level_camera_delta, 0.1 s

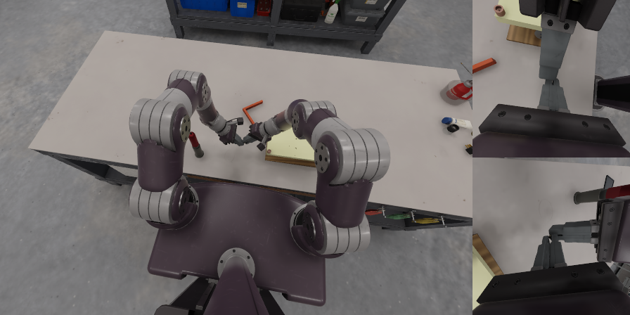R 49 811 440, -58 81 8, -80 -59 12, 5. L 20 826 434, 57 82 -10, -16 -1 -99, 2. Base. Camera 937, 0 92 40, 100 0 0

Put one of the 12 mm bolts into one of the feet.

R500500500500500500495 L500500500500500500508 B500500500
